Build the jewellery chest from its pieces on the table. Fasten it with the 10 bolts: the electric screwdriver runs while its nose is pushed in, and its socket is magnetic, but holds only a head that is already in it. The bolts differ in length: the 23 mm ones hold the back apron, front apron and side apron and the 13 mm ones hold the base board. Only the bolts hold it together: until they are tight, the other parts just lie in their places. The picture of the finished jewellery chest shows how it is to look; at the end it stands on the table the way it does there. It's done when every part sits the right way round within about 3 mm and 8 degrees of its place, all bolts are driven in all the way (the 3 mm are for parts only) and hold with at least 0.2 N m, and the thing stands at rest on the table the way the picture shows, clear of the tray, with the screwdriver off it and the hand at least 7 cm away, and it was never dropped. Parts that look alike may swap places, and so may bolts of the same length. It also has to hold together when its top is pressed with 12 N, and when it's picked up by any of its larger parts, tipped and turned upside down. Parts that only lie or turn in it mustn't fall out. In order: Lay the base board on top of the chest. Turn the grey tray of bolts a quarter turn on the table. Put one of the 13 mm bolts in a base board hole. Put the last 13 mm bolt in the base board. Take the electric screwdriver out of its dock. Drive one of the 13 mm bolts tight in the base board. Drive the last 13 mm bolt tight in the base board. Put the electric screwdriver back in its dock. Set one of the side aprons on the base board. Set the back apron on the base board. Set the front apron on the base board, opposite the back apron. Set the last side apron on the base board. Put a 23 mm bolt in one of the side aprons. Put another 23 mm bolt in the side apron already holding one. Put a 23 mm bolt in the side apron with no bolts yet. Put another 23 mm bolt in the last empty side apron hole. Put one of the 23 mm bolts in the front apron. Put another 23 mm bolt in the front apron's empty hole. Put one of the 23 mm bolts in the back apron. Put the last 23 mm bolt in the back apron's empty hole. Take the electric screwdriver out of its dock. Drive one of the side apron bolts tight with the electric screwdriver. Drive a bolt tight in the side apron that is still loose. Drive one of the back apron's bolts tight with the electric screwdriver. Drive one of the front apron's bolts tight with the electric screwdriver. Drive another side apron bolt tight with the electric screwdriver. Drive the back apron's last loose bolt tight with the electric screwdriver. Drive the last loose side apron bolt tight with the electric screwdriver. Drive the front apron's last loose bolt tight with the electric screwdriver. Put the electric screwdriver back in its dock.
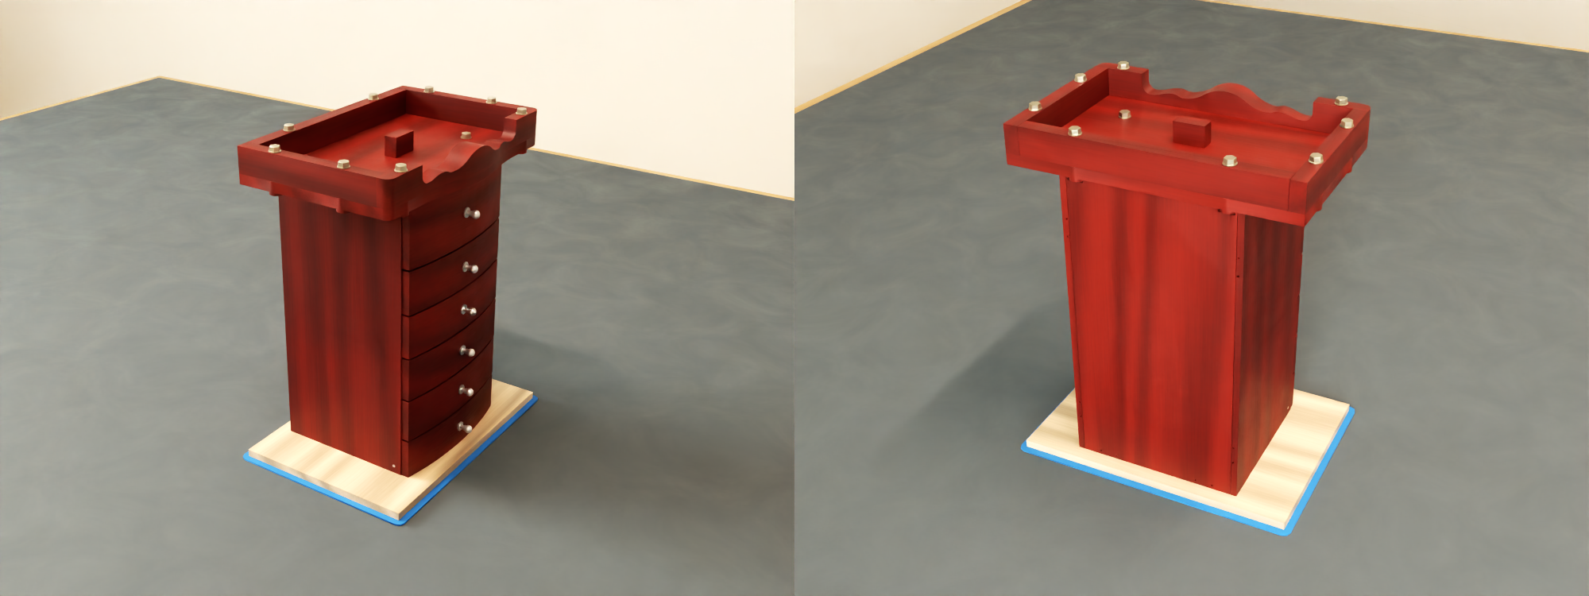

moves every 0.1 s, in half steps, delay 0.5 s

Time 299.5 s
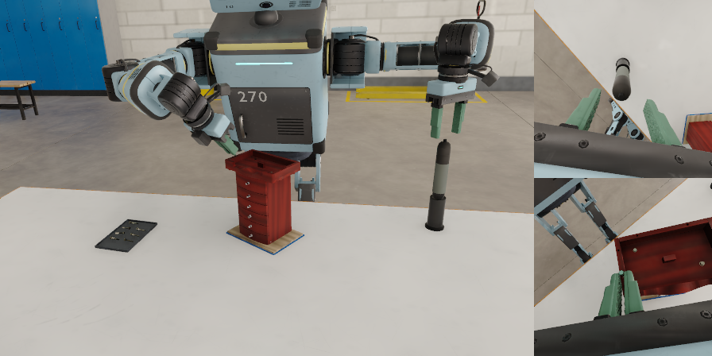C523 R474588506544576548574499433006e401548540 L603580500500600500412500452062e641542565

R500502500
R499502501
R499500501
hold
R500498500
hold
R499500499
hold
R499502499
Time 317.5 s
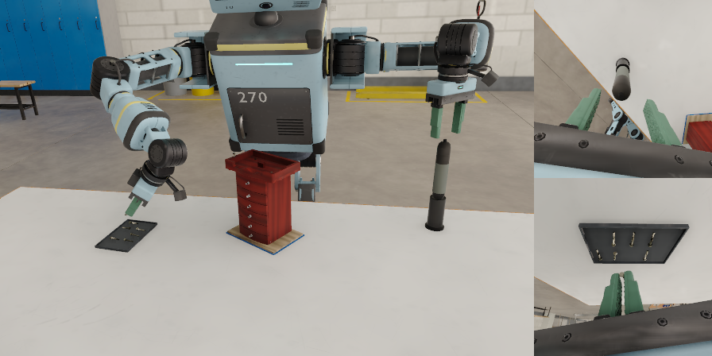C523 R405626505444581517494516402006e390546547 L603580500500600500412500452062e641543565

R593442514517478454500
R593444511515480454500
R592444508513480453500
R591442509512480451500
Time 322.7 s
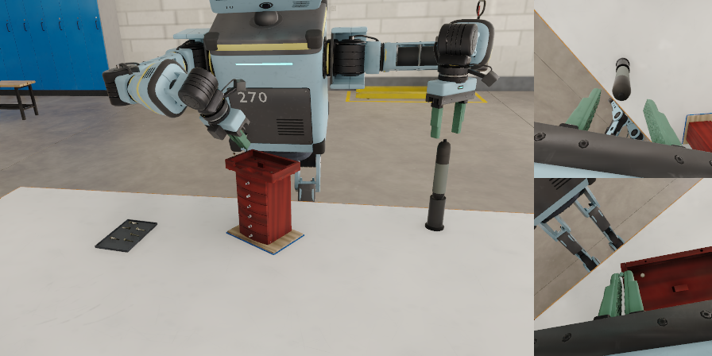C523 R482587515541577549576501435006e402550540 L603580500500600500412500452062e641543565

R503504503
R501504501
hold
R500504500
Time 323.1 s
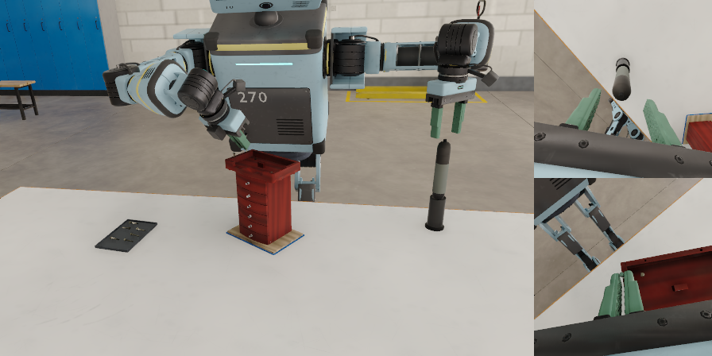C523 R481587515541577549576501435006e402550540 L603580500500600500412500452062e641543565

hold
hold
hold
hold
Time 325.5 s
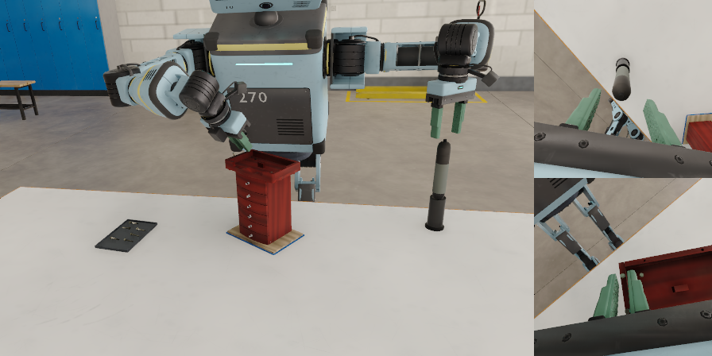C523 R482589515541577549576501435019e402551540 L603580500500600500412500452062e641543565

R496464499
R494464495
R485474492494496497500
R473488494487490491500
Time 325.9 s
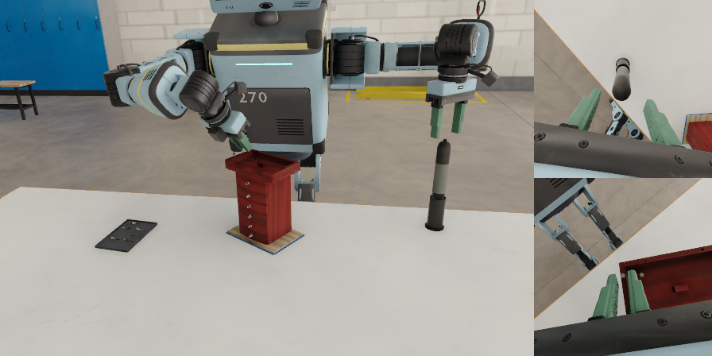C523 R482588515541577549576501435015e402551540 L603580500500600500412500452062e641543565

R456506495479482484500
R444520493472478480504
R437530489466474478500
R434538489462470476500
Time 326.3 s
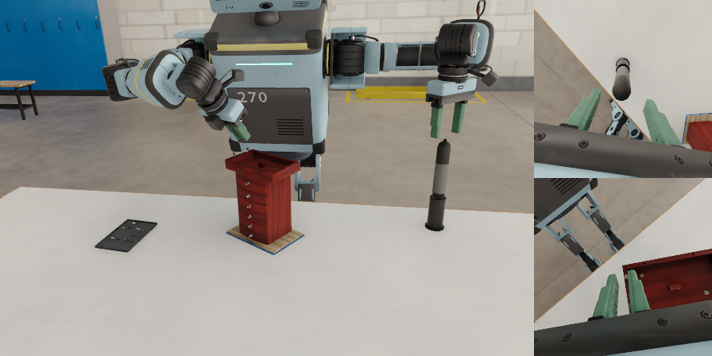C523 R481581514541578548576501435015e402547540 L603580500500600500412500452062e641543565

R434540492461468478500
R436540496459468479500
R436540496459468482500
R436542496458468484500
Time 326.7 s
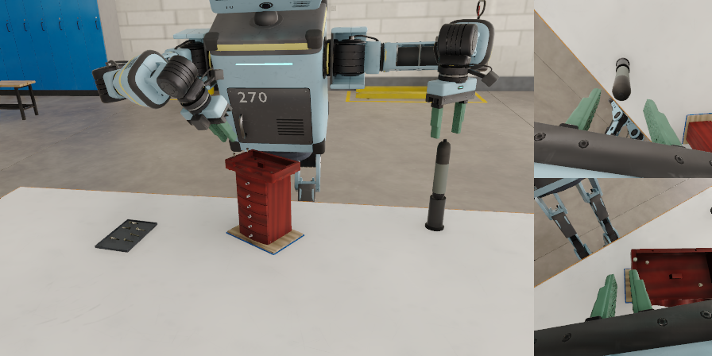C523 R470583512545580540583480448019e394549544 L603580500500600500412500452062e641543565

R436540496457468485500
R438540498457468485500
R438542498457468488500
R439542496456468490500
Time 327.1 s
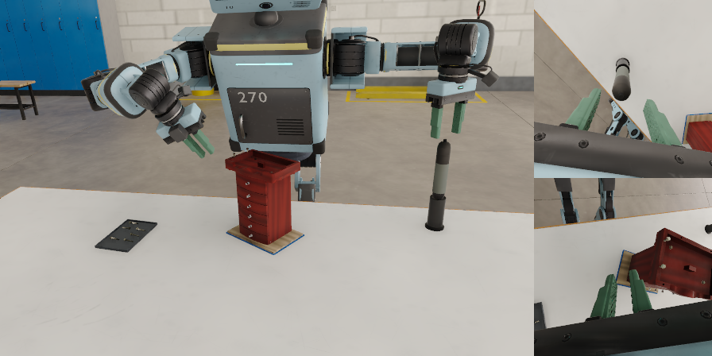C523 R456591511550582526586454479019e381556555 L603580500500600500412500452062e641543565

R439542496456468490500e470510557
R439542496456468492504
R440544495454468494500
R443544494453468495500
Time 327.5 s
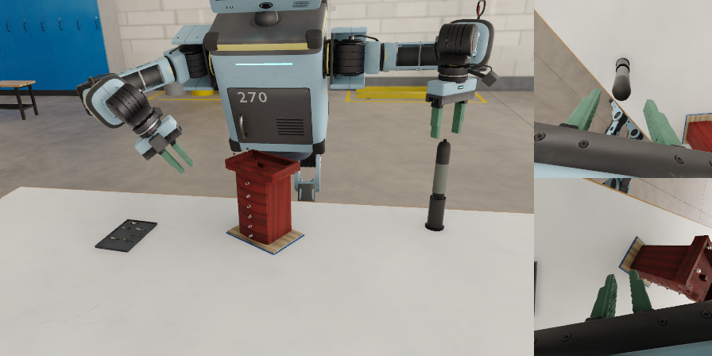C523 R442601510555583512581444517019e372562567 L603580500500600500412500452062e641543565

R442546496455470497500
R439548499453470498500
R442548499452470500500
R445548496453472501503
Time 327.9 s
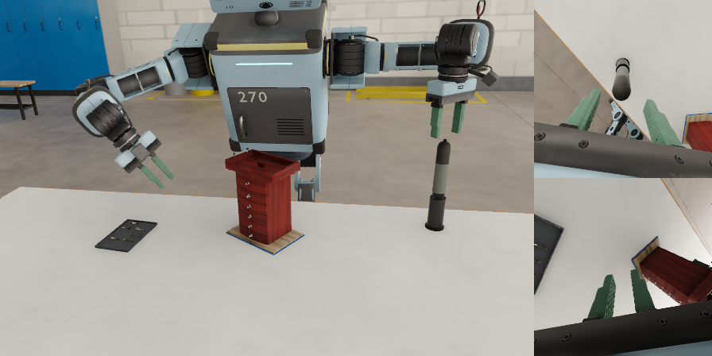C523 R428610509560580498568451554023e365565580 L603580500500600500412500452062e641543565

R456550495460476502500
R470550497469482502496
R486544501482490502500
R494534500
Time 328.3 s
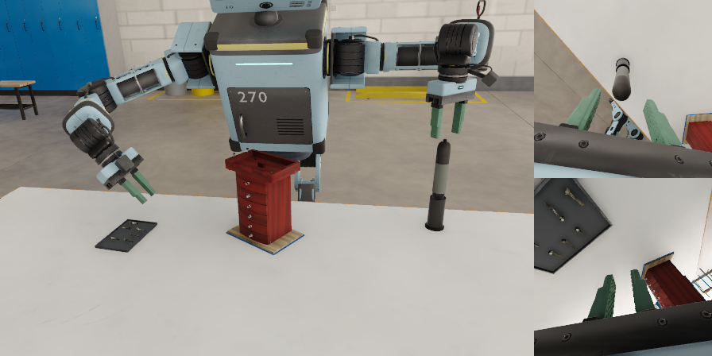C523 R415621509564576484551474582023e362569590 L603580500500600500412500452062e641543565

R499518501
hold
R500500500
hold
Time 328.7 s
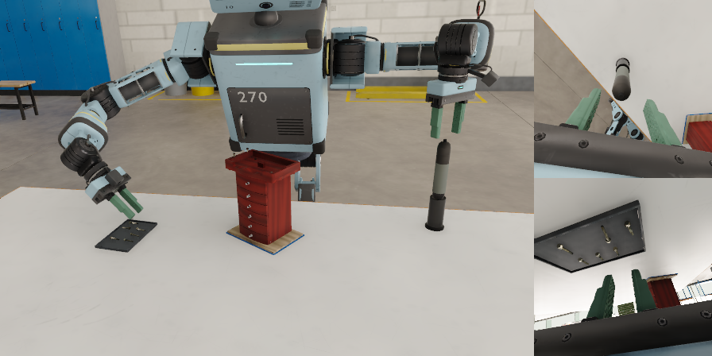C523 R406631508566570475537499593021e362573596 L603580500500600500412500452062e641543565

hold
hold
hold
hold
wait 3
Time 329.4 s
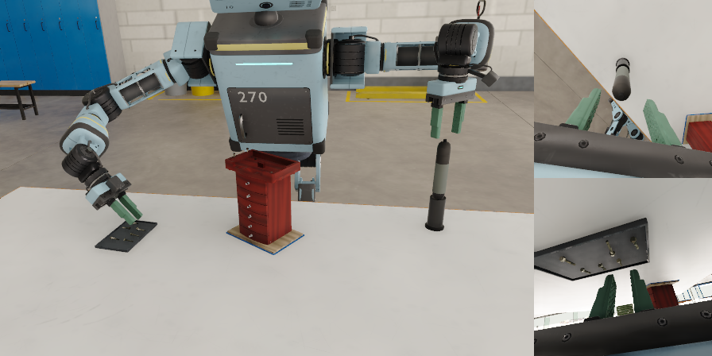C523 R406635508566571474536500593021e362575596 L603580500500600500412500452062e641543565

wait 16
R500500500500500500493
R503510497
R507524495500498500492
R507526495
R501518499
R500510500
R500506500
R500506500
hold
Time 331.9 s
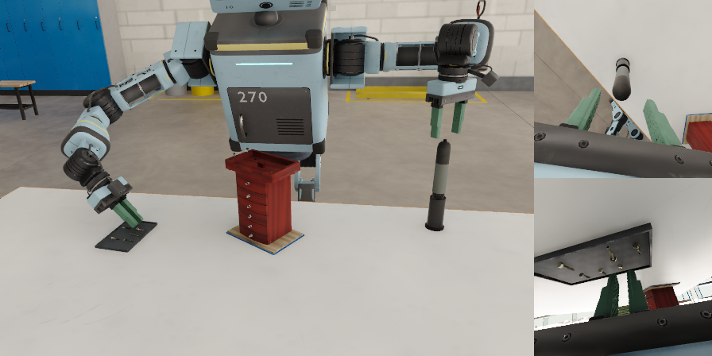C523 R407638508566571475536500593013e363577595 L603580500500600500412500452062e641543565

R500502500
R500502500500500500487
hold
hold
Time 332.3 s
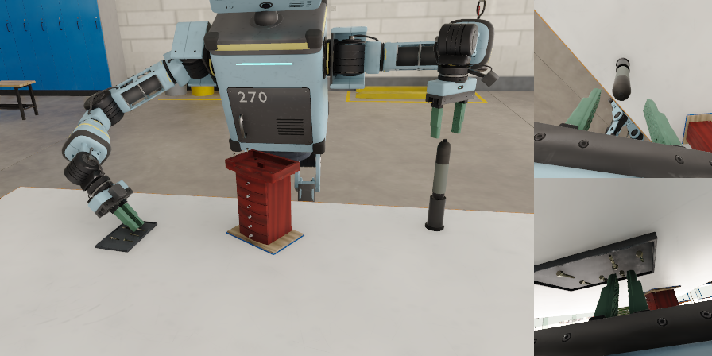C523 R407640507566571475536500593013e364578594 L603580500500600500412500452062e641543565

hold
hold
hold
hold
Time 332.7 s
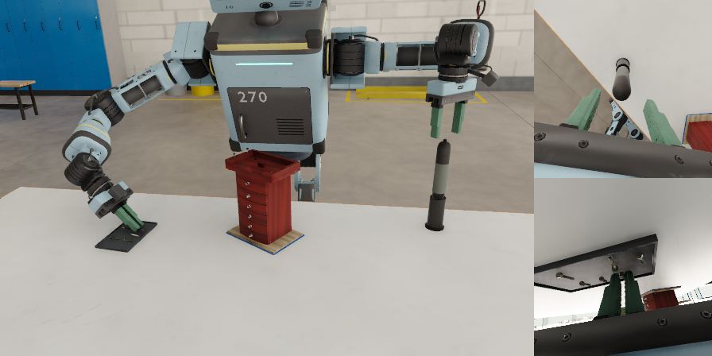C523 R407641507566571475536500593007e364578594 L603580500500600500412500452062e641543565

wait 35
R500498500
R500486500
R503472500
R513460498495496506500
R527450494488492513500
R543442488481486521500
R558438480476482530500
R568438478475480534500
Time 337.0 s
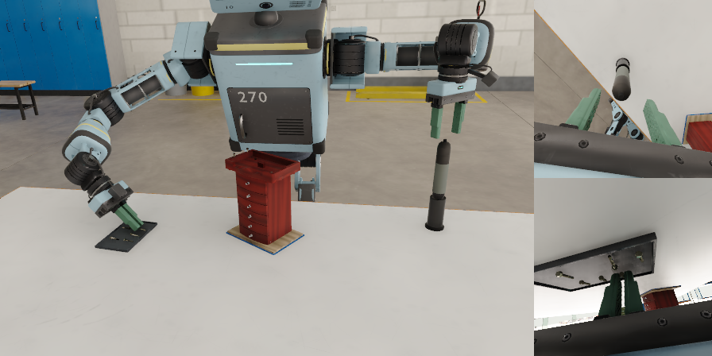C523 R407639507566571475536500593006e364578595 L603580500500600500412500452062e641543565

R573440479475480534500e506478457
R573436479476478535500
R571430481479478535500
R573428479481478536500
